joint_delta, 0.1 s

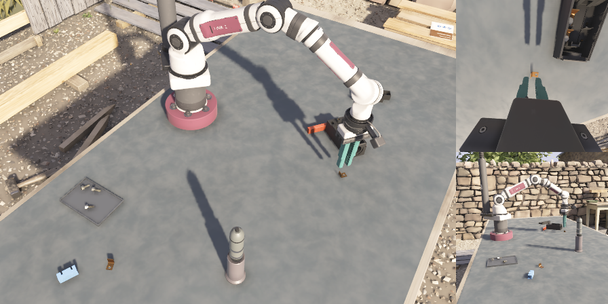R joints 42 57 65 -19 68 -158, 386 -349 58, 0 -1 -100, 99 13 0, 14. Camera -66 -1007 880, 13 67 -73, 98 -18 0

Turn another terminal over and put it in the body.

R502502506508484501500
